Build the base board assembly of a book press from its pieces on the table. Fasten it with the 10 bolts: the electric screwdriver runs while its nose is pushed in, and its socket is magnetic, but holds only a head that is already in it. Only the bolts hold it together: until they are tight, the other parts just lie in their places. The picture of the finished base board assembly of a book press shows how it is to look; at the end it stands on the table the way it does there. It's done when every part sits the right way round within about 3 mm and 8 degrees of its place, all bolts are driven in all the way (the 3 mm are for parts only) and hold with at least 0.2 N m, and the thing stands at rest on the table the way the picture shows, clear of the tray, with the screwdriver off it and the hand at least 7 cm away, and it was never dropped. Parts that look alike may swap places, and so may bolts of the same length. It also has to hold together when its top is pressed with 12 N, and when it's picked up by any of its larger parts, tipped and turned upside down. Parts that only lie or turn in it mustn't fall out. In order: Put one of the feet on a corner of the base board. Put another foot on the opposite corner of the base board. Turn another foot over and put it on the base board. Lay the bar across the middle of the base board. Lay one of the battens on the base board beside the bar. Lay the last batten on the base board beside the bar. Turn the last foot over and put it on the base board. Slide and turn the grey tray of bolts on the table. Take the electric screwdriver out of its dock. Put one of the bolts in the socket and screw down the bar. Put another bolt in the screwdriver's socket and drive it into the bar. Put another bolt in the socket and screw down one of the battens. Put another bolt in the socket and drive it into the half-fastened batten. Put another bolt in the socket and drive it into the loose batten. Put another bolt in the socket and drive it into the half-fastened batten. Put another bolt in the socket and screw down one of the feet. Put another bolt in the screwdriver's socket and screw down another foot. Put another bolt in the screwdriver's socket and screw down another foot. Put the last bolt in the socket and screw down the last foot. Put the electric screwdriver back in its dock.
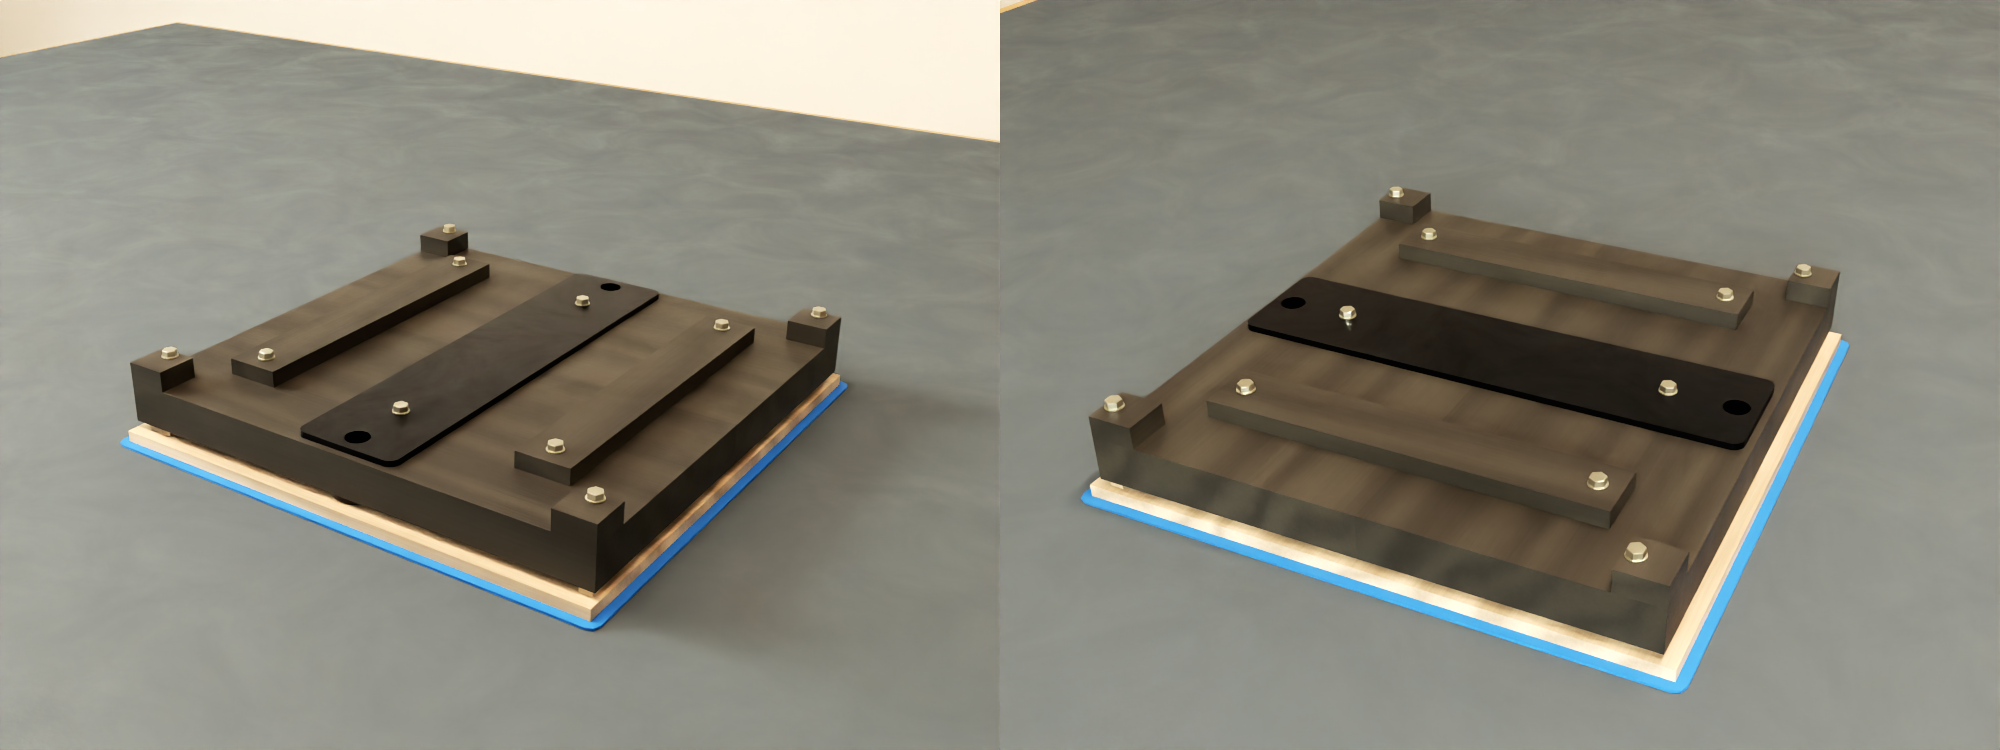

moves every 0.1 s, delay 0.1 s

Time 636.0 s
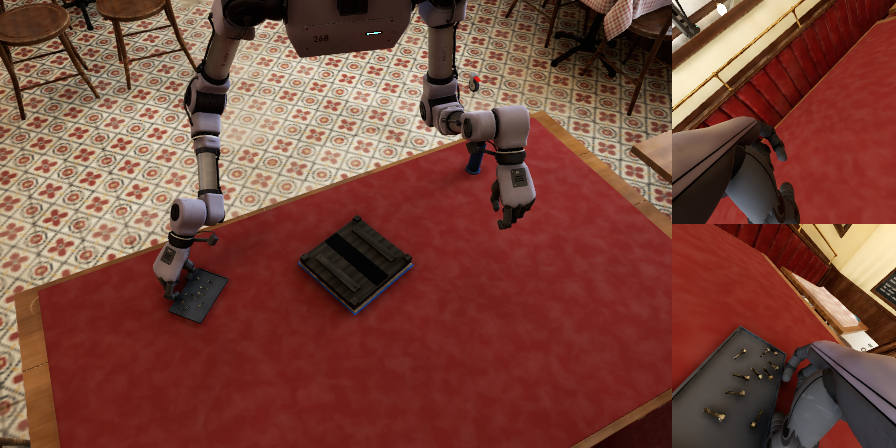C550 R394802443500600500449500414024t516519608i523573610m505543574r489540566l473538559e413717536 L594735448499600500481499598015t515475608i523432609m505457574r489460566l473463559e569725539

hold
Rt506500501
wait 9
Rt505501501
Rt505501500
hold
hold
hold
hold
hold
hold
Rt505502501
hold
hold
hold
hold
Rt505502500
hold
hold
hold
hold
Rt506502500
hold
hold
hold
hold
hold
hold
hold
Rt506503500
hold
hold
hold
hold
hold
hold
R504500497
R502496498
R500491499
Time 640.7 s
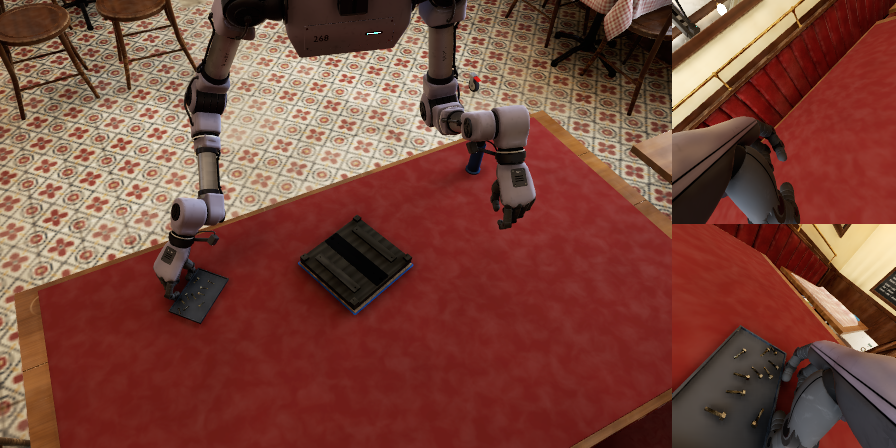C550 R395802443500600500449500414023t516520608i523574610m505543574r489540566l473538559e413717537 L594735448499600500481499598015t515475608i523432609m505457574r489460566l473463559e569725539

R497486500t501500500
R496481502t496497500
R498473501t495497500
R505470497
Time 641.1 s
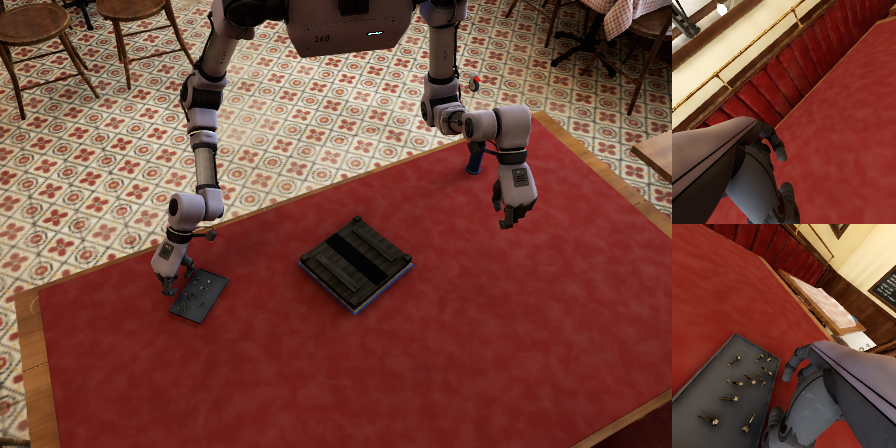C550 R394797443500600500449500414021t520522608i523573610m505543574r489540566l473538559e408714539 L594734448499600500481500598015t515475608i523432609m505457574r489460566l473463559e569725539

R519472492t498499500
R532480488
R541491485
R544498483
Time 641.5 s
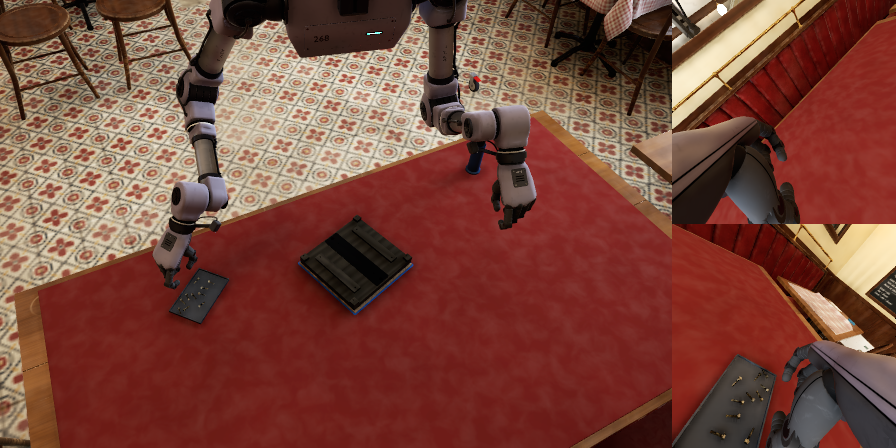C550 R401784440500600499448500414024t516520608i523573610m505543574r489540566l473538559e408714540 L594734448499600500481500598015t515475608i523432609m505457574r489460566l473463559e569725539

R543503484
R538508486500499500500
R525517490
R511522495
